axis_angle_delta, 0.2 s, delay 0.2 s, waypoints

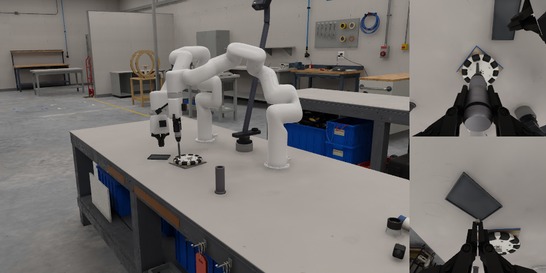R 456 -163 848, 6 23 -97, -100 2 -6, 2. L 433 -12 960, -4 1 -100, -67 -74 2, 34. Camera 1299 1582 1344, -53 -82 -24, -84 55 -2

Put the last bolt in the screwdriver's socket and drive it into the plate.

right position: 0.2 -0.1 0.6; rotation: -0.02 0.01 1.00 9.5; gripper: 0.0
left position: -0.1 0.0 -0.6; rotation: -0.82 -0.58 0.00 0.2; gripper: 0.0
